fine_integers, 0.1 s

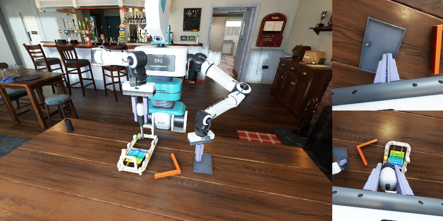R 511 10 290, 0 0 -100, -1 -100 0, 34. L 410 288 15, 0 0 -100, 42 -91 0, 2. Base. Camera 1101 245 644, -88 -18 -45, -20 98 1
51062,1034,29043,-31413,128,46,3419,41005,28807,1502,-30646,-6813,-19,154,0,0,0

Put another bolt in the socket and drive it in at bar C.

51045,1040,29131,-31413,131,44,2438,41002,28815,1478,-30642,-6813,-21,5,3,1,0
